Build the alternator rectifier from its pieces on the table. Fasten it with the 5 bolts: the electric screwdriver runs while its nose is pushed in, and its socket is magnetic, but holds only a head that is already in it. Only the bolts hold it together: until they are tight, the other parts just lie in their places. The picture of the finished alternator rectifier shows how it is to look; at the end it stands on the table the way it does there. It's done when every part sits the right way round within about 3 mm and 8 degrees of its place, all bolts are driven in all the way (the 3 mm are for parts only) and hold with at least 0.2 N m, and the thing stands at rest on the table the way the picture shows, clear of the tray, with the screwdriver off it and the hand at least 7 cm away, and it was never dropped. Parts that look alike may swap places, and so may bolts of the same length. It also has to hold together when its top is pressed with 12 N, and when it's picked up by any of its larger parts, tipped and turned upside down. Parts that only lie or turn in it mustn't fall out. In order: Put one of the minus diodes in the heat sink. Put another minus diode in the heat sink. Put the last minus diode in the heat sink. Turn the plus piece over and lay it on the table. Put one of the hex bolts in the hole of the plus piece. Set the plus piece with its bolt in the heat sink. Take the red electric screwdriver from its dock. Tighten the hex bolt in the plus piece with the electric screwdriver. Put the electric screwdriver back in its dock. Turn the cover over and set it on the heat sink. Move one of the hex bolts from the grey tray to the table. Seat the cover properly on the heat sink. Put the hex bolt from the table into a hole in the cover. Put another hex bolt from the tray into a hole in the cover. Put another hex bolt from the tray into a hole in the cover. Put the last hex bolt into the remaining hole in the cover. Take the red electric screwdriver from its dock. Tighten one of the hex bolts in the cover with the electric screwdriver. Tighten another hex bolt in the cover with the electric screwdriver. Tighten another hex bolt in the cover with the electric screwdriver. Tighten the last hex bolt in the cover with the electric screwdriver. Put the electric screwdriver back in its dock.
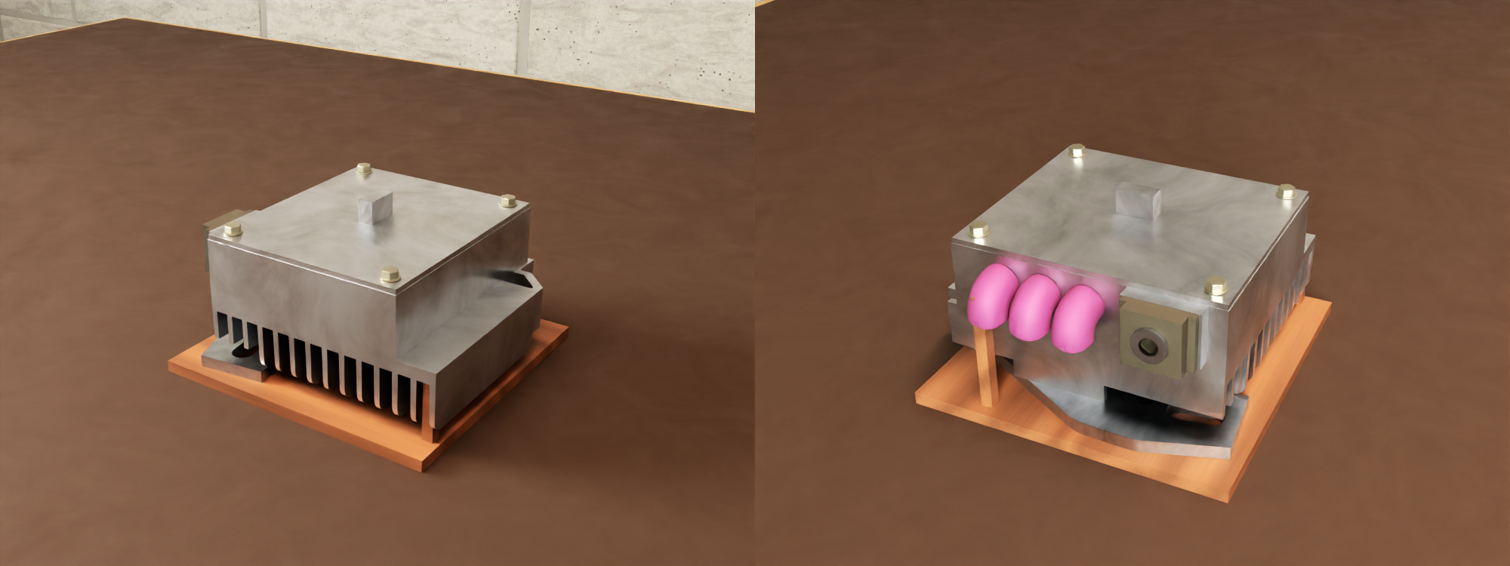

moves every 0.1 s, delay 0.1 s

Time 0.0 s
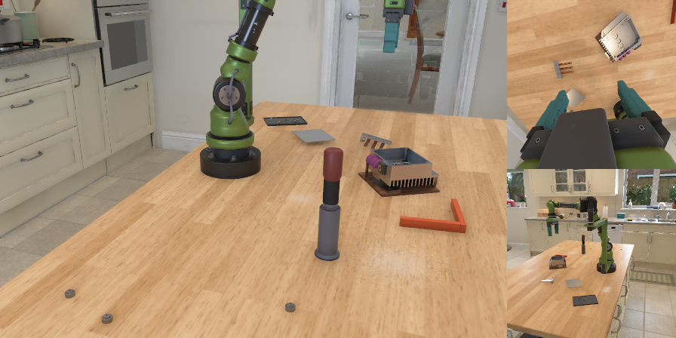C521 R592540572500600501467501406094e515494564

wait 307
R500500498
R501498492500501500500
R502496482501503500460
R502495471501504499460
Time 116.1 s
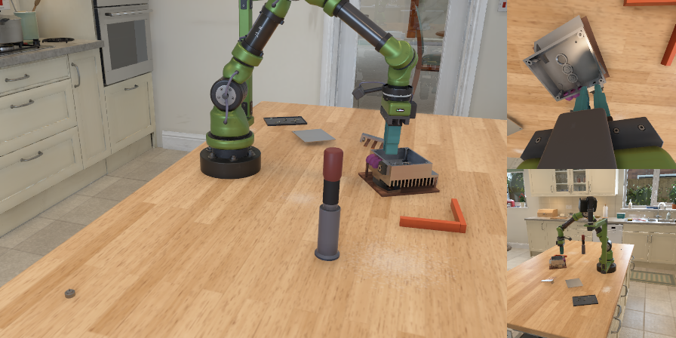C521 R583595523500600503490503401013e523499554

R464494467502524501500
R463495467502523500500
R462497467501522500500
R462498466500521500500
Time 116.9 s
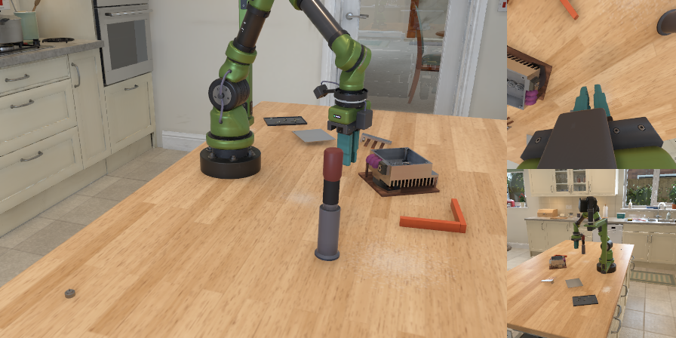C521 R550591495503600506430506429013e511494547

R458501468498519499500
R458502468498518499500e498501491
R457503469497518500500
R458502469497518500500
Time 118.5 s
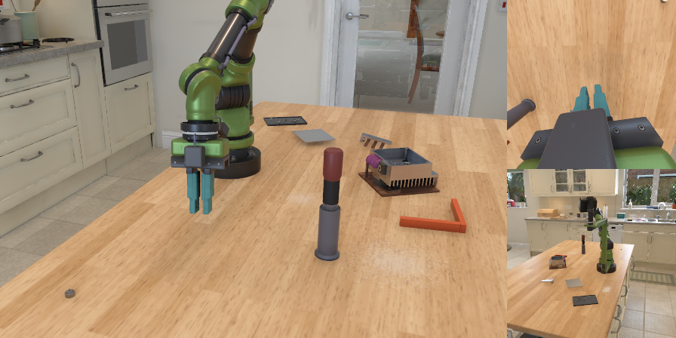C521 R474597444498598480402502521013e503504519

R454506472493511502500
R455506472494511503500
R455506472494511503500e490525474
R455506472494510503500e494531472
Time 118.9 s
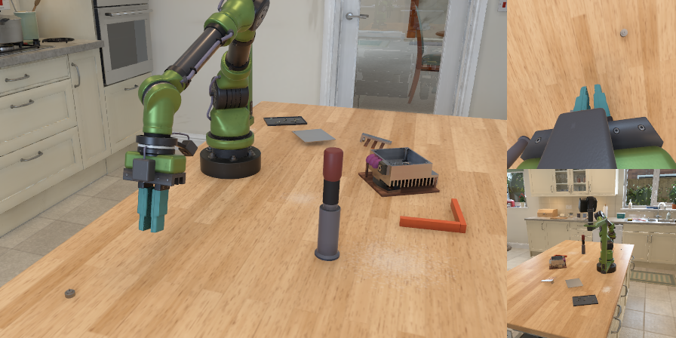C521 R456599433492596473407502536013e497512508

R455506472495509503500e495536471
R457508473495508504500e493540472
R460510476495507504500e491541476
R467513480496506503500e490539480
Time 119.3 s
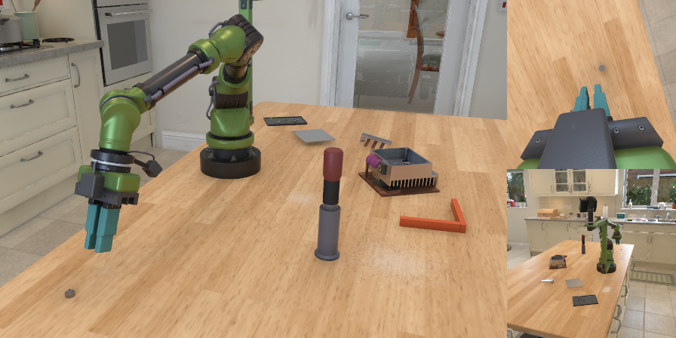C521 R434602420481593467414501551013e494527496

R476516485497504502500e492534485
R487517491e496527490
R495515496e501520494
R499511498
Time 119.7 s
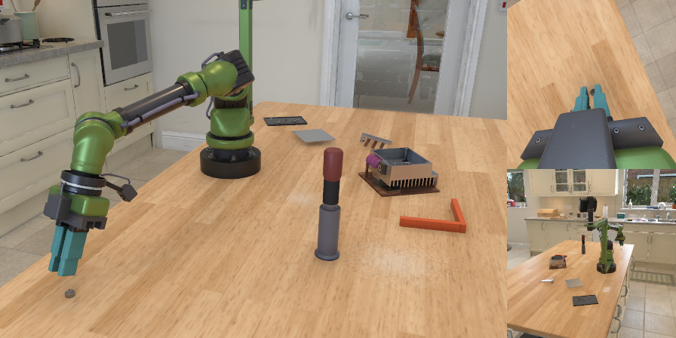C521 R423609414477591465417500556013e490542489

R500506500
R500502500
hold
hold
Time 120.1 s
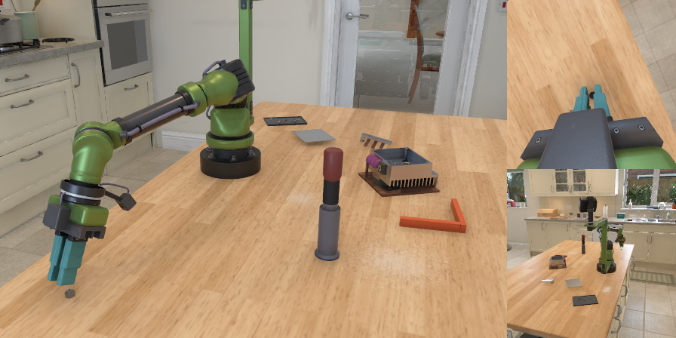C521 R422612414477591465417500556013e490545488

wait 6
R500501500
R501504501500501500500e503505499
R501507501
R500510501
R500511501
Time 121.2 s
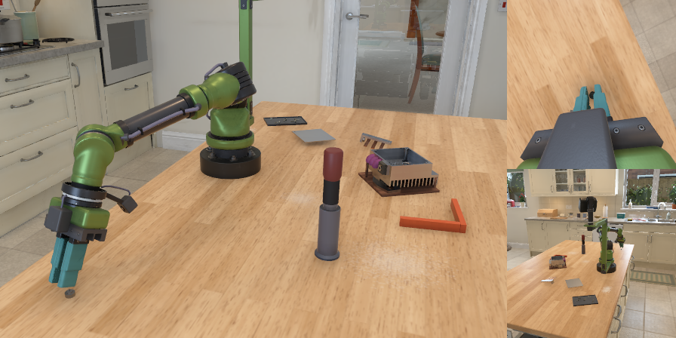C521 R423613414476591465417500556013e491547488

R500509501
R500506500
R500504499
hold
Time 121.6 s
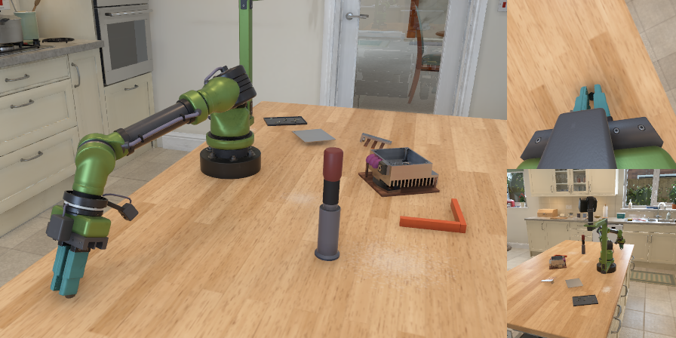C521 R423617414476591465417500556013e491548487

hold
hold
hold
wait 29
R500501500
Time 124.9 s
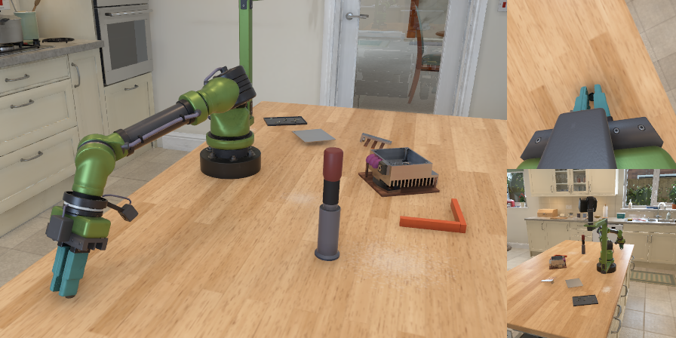C521 R423617414476591465417500556013e491548487

R500500500
R501500500
hold
R501500500500500500497
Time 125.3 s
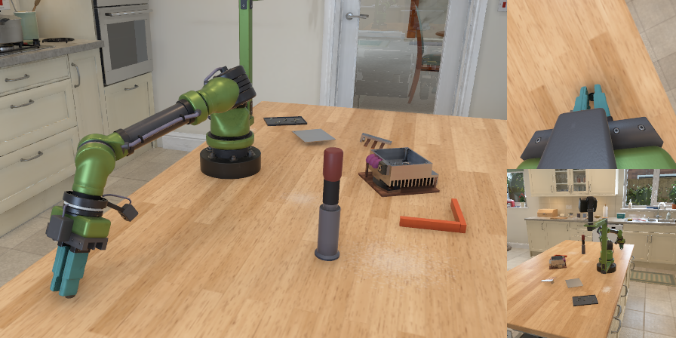C521 R423617414476591465418500557013e491548487

R501501500500500500492
hold
hold
hold
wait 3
